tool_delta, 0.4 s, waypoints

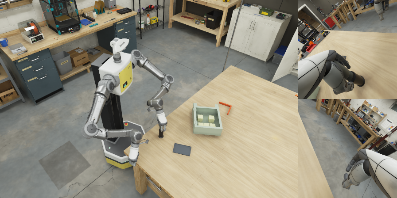R -123 1472 865, 0 100 0, -25 0 -97, 0, tips 18 39 122, 19 63 124, 7 47 80, -11 44 71. L 86 1430 1183, -2 100 8, -42 -8 90, 44, tips 14 -21 134, 26 -79 135, 7 -82 135, -11 -44 65. Base. Camera 1554, -1 68 74, 100 1 0

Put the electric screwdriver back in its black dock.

Rt500500500i500500500m500500500r500500500 L500500501500500500511t499508501i500495501m500498501r500500511 B500500500
